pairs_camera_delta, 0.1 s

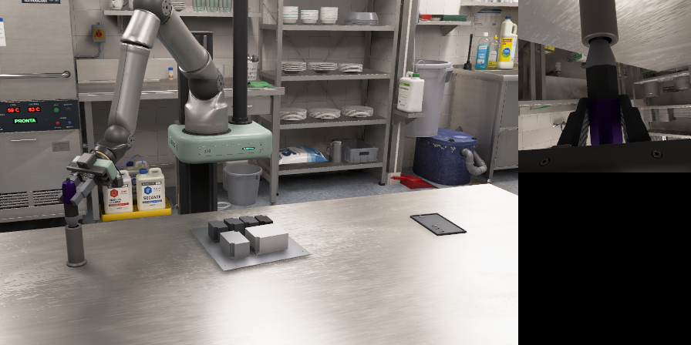R -447 61 1252, -36 68 -64, 92 13 -38, 31. Base. Camera 595, 2 -96 -29

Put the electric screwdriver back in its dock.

position x=+0 y=+2 z=+1 rotation rx=+0.0 ry=+0.0 rz=+0.2 grip=-10
